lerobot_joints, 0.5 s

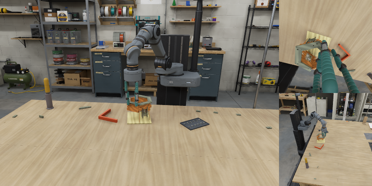R joints 36 -9 32 91 -18 69 -114, 542 -260 134, 0 2 -100, 93 -37 -1, 46. Torso joints 681. Base. Camera 1678 -116 595, -94 -9 -33, -10 100 0
{"j1.pos": 35.5, "j2.pos": -9.3, "j3.pos": 31.6, "j4.pos": 90.7, "j5.pos": -17.6, "j6.pos": 68.7, "j7.pos": -113.9, "grip.pos": 36, "t1.pos": 681.0, "forward.pos": 0.0, "left.pos": 0.0, "turn_left.pos": 0.0}

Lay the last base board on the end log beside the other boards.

{"j1.pos": 35.5, "j2.pos": -9.2, "j3.pos": 30.7, "j4.pos": 88.3, "j5.pos": -19.1, "j6.pos": 72.8, "j7.pos": -115.3, "grip.pos": 36, "t1.pos": 681.1, "forward.pos": 0.0, "left.pos": 0.0, "turn_left.pos": 0.0}
